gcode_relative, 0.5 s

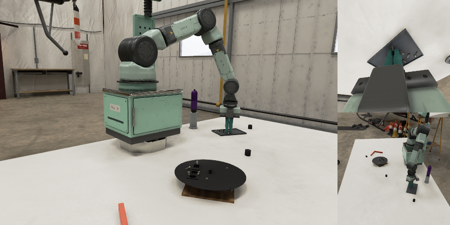R 109 441 778, -4 6 -100, -81 -59 0, 6. Camera 806 -572 1091, -74 65 -19, 66 75 2

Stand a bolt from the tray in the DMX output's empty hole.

G91 G1 X59.1 Y-25.4 Z25.3 A5.7 B4.2 C-3.9 S0.0
